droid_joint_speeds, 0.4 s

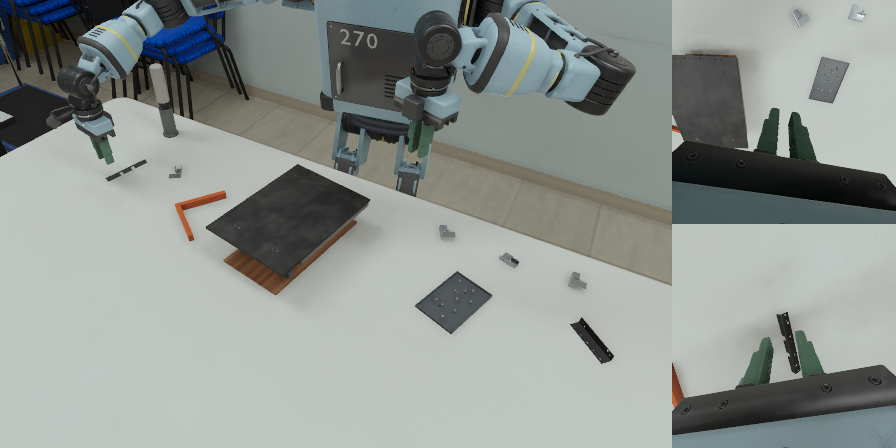R joints 51 74 -57 64 -92 68 7, 380 -655 69, 1 3 -100, -36 -93 -3, 30. L joints 96 40 -72 112 -90 104 -138, 421 168 317, 0 0 -100, 50 87 0, 14. Torso joints 492. Base. Camera 1220 262 826, -71 -22 -67, -32 95 3

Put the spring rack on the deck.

[-0.06, -0.12, -0.02, -0.15, -0.01, -0.11, -0.07, 0.73, 0.00, 0.00, 0.00, 0.00, 0.00, 0.00, 0.00, 0.88, 0.000, 0.000, 0.000, 0.000]
